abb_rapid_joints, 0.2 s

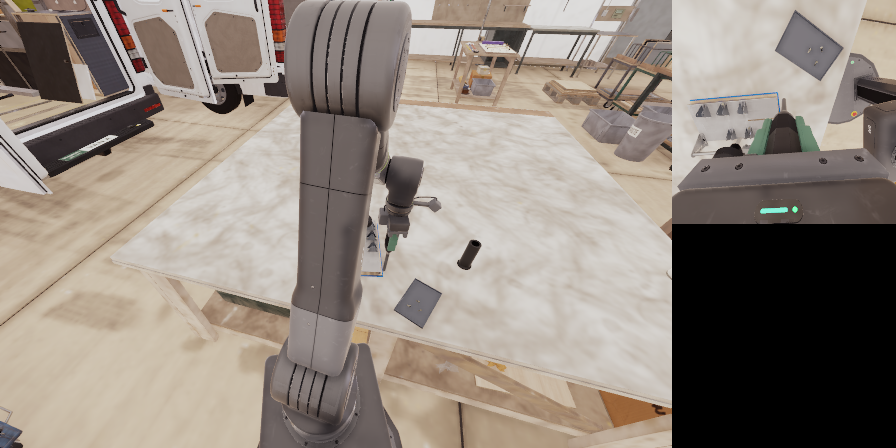R joints 26 26 101 1 53 -106, 391 -234 199, 1 1 -100, -98 18 0, 32. Torso joints 449. Base. Camera -87 -13 735, 73 -10 -68, -13 -99 0
MoveAbsJ [26.3,25.6,101.0,0.9,53.4,-106.4], vmax, fine, tool0;
g_MoveTo 32.3;
Set_torso [448.5];
Set_base [0.0,0.0,0.0];

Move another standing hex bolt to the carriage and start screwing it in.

MoveAbsJ [22.0,23.7,103.7,0.9,52.6,-102.1], vmax, fine, tool0;
g_MoveTo 0.0;
Set_base [0.1,0.2,0.0];
